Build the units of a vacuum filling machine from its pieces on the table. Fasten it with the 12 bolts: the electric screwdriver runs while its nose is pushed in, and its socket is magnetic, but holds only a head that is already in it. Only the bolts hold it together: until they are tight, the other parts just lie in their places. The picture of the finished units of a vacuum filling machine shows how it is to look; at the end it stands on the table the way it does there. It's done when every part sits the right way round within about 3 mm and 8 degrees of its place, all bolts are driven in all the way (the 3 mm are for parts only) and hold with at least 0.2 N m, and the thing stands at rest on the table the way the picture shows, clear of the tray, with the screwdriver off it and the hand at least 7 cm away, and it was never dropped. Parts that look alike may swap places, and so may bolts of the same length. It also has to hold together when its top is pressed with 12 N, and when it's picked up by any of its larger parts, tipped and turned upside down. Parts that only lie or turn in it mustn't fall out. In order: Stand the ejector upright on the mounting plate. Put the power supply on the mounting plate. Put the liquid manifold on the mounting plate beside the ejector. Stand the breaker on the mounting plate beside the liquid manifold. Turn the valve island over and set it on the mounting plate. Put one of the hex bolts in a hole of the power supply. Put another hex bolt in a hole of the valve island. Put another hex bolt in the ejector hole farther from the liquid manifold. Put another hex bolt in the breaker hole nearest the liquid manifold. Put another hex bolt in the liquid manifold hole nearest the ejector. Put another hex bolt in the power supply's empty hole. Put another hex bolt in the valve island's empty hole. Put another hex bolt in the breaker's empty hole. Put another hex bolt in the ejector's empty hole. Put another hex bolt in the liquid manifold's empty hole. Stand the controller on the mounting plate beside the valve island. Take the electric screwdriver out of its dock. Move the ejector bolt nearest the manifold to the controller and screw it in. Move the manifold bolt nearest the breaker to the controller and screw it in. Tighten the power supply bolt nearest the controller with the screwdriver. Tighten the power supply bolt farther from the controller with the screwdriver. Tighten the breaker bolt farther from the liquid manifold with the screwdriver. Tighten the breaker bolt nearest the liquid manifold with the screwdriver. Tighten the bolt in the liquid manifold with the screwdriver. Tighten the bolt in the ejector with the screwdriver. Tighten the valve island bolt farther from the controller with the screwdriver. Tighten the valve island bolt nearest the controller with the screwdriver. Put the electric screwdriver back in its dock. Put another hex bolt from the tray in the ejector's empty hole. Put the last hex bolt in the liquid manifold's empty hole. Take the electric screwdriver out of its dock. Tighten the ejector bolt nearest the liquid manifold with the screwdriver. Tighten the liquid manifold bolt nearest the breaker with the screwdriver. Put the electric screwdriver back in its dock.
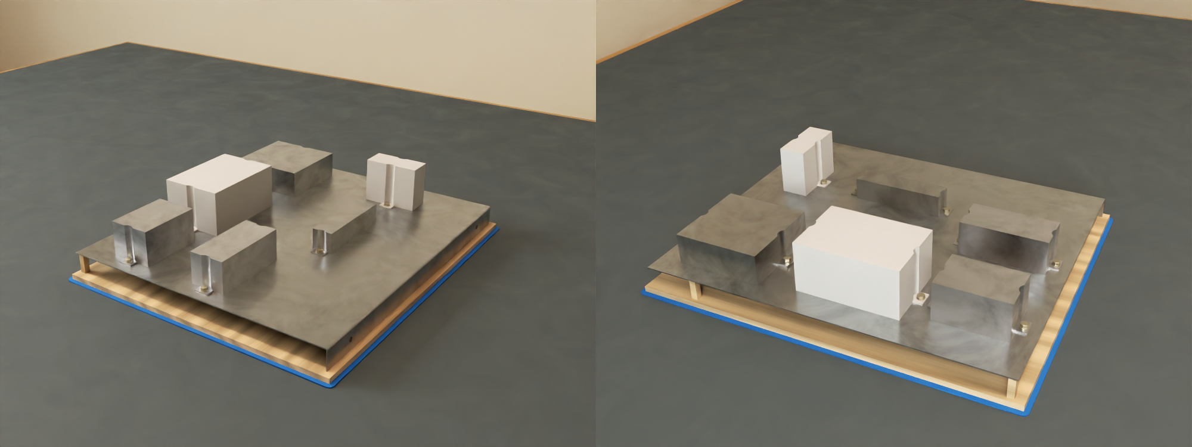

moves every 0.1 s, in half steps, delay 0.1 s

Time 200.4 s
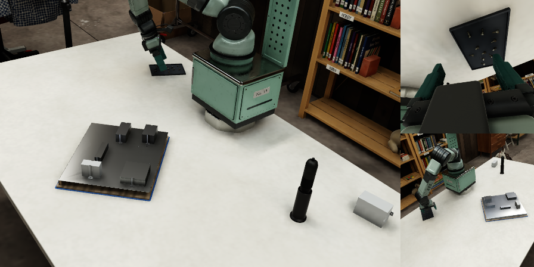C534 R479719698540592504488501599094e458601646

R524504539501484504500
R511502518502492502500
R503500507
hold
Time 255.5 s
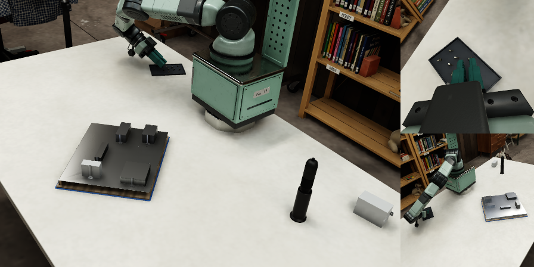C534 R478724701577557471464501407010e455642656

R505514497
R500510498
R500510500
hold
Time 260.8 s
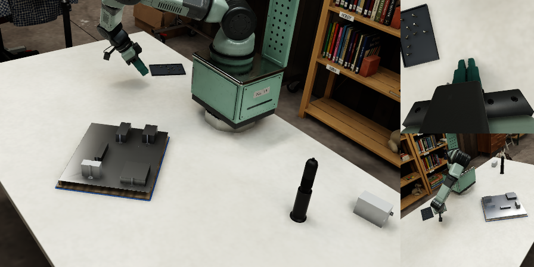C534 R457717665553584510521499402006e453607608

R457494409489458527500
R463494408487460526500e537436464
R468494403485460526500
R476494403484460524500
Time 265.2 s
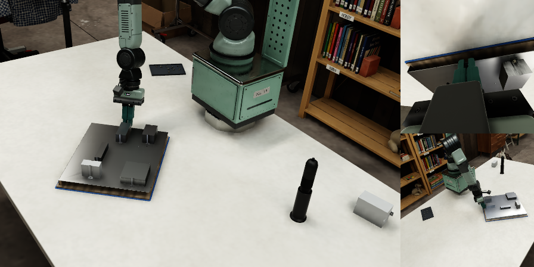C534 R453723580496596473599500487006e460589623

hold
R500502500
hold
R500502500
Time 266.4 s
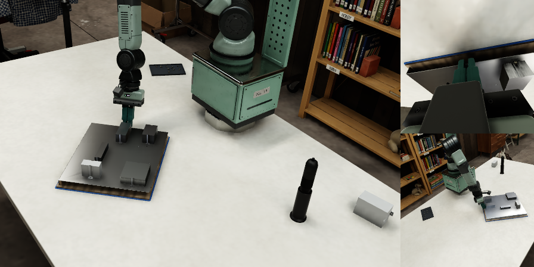C534 R452724580496596473599500487006e459590623

R500502500
hold
hold
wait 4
R500502500500500500514
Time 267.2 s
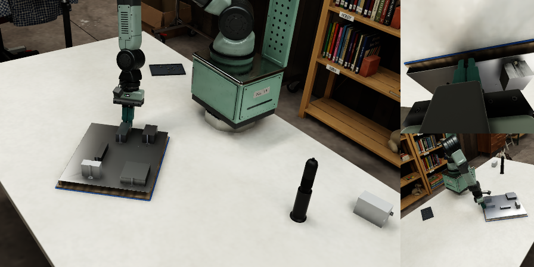C534 R452724580496596472599500487006e459590623

R500502500500500500504
hold
hold
hold
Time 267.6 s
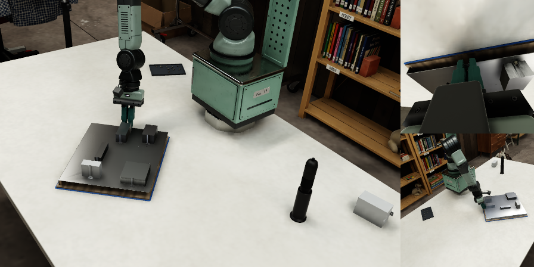C534 R452724580496596472599500487010e459590624

hold
hold
hold
hold
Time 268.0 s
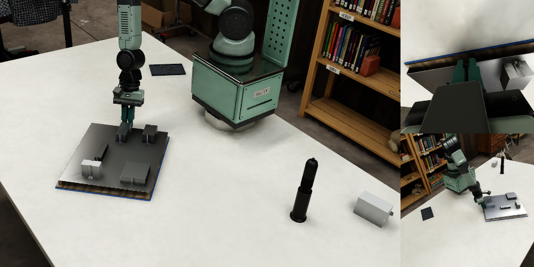C534 R452724580496596472599500487010e459590624

hold
hold
hold
hold
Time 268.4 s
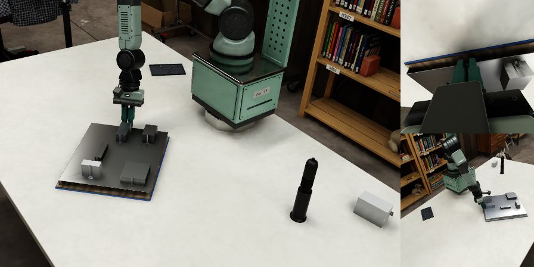C534 R452724580496596472599500487010e459590624

hold
hold
hold
hold
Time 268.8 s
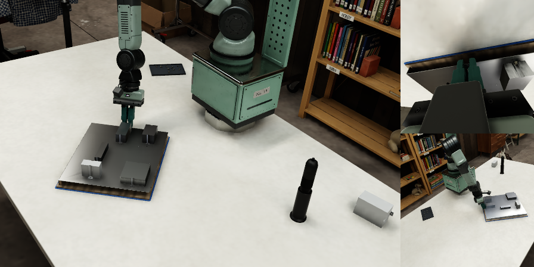C534 R452724580496596472599500487010e459590624

hold
hold
hold
hold
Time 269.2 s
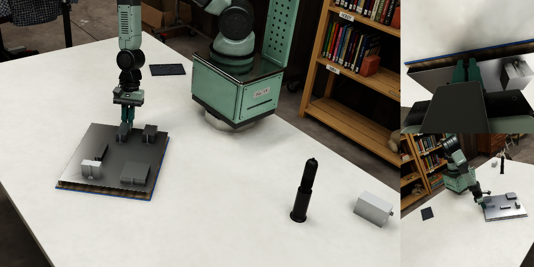C534 R452724580496596472599500487010e459590624

hold
hold
hold
hold
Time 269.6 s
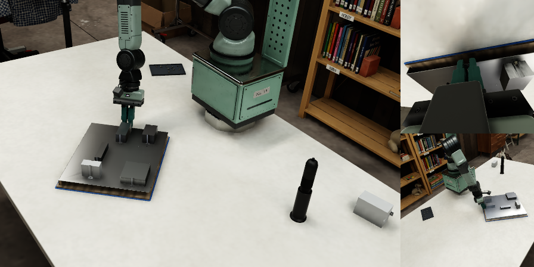C534 R452724580496596472599500487010e459590624

hold
hold
hold
hold
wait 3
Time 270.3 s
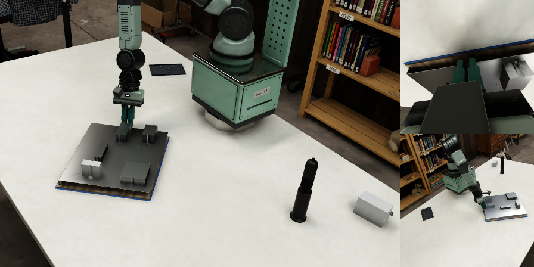C534 R452724580496596472599500487010e459590624

hold
hold
hold
hold
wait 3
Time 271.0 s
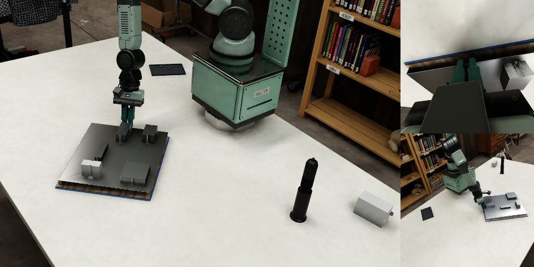C534 R452724580496596472599500487010e459590624

hold
hold
hold
hold
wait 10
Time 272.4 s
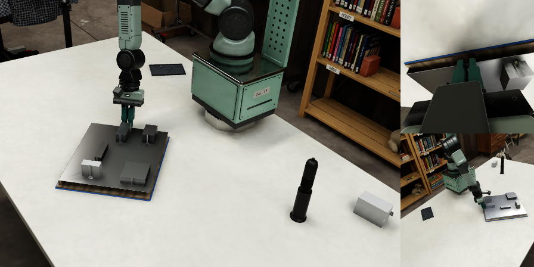C534 R452724580496596472599500487010e459590624

hold
hold
hold
R502498502
R501486504
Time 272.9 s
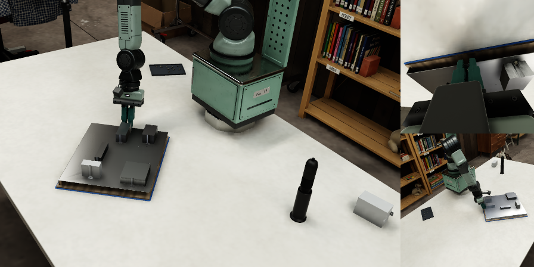C534 R453724581496596472599500487010e459590624

R501470506
R501458508
R495452519500506500500
R483456542502518500500
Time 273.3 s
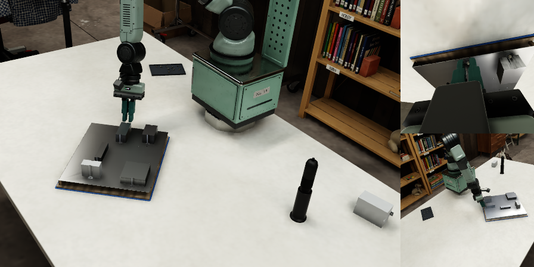C534 R452715583496596473599500486010e465582624

R472468566504530499500
R463488585504538499500
R459500594504546499500
R464504603507552497500
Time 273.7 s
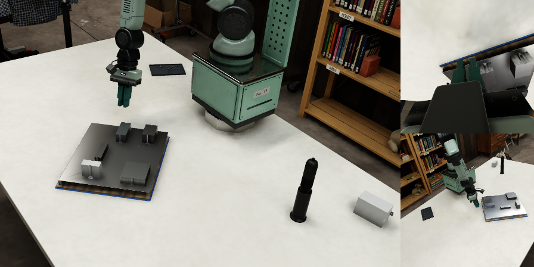C534 R445711601490597478591500458010e469577632

R474504601507550497500
R480504604507552497500
R488504605505554495500
R498504605505554495500
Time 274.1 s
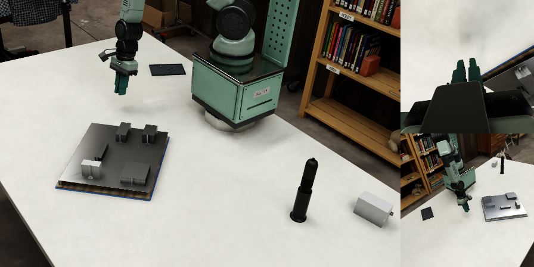C534 R441712623486598487568500427010e471576639

R508504605505556495500
R517504600503554492500
R525506602504554487500
R533506601506554479500
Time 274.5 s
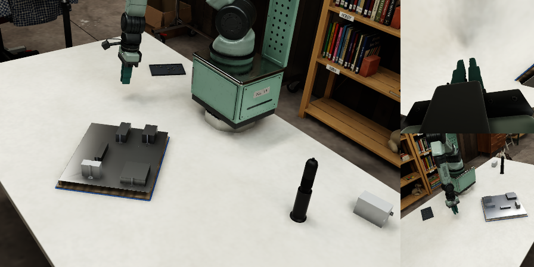C534 R445713646489599495532499405010e472577642

R538504596505552472500
R545502593504550466500
R553500590501548458500
R557500583496544451500
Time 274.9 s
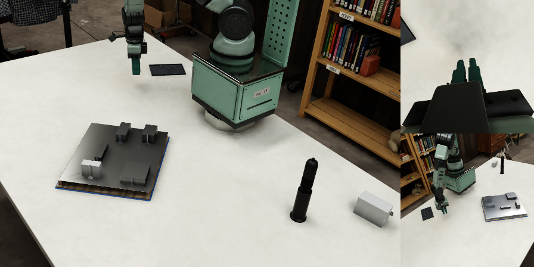C534 R455714666513599497494497400010e462586629

R560500577491542446500e454590520
R560500575489538445500
R559498579485536447500
R553498580482530452500
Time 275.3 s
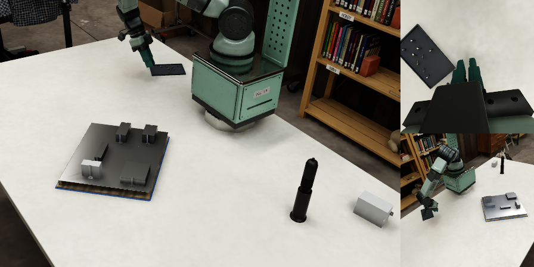C534 R468713683547586480463498407010e454606638

R550498586481528456500
R543498589479526458500
R535504579480522466500
R529520558484516475500
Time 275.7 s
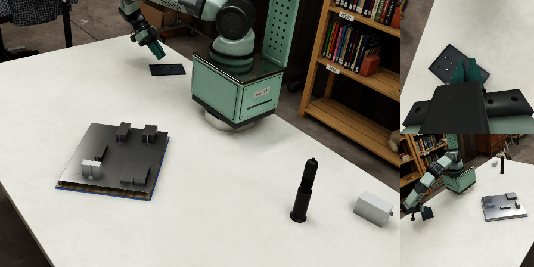C534 R477713702564564458446500416010e458628662

R522532534490510486500
R514536513495506493500
R506528501
R502516498
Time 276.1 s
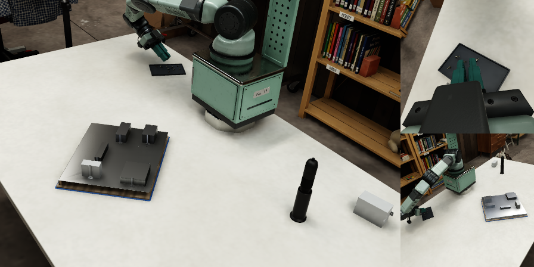C534 R480719706566557452441500419010e462639670

hold
hold
hold
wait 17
R505508497
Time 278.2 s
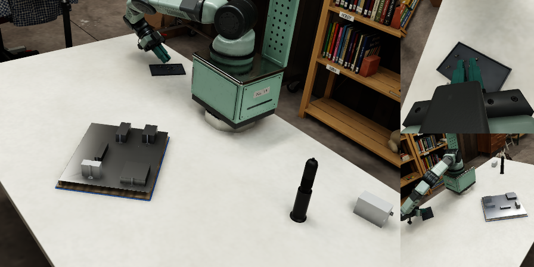C534 R480720706566557452441500419010e462640670

R512522492
R512528490
R510524492
R505518495
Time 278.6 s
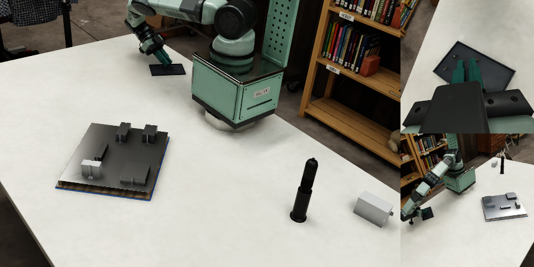C534 R483724704566557452441500419010e462642670

R502514498
R500510500
R500504500
hold
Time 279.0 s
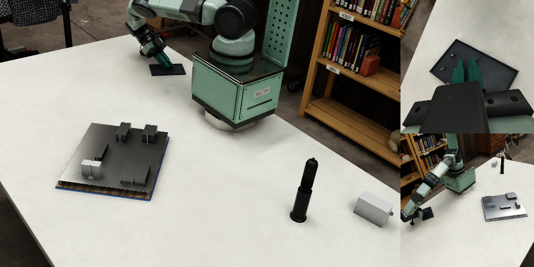C534 R483727704566557452441500419010e462643670

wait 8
R500500500500500500497
hold
hold
hold
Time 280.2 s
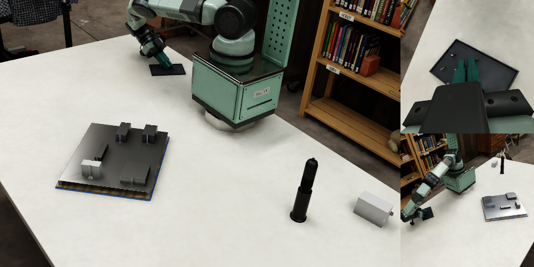C534 R483727704566557452441500419007e462643670

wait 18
R500500500500500500497
R500490500
R500474500
R494462489502496502500
R484456473503490505500
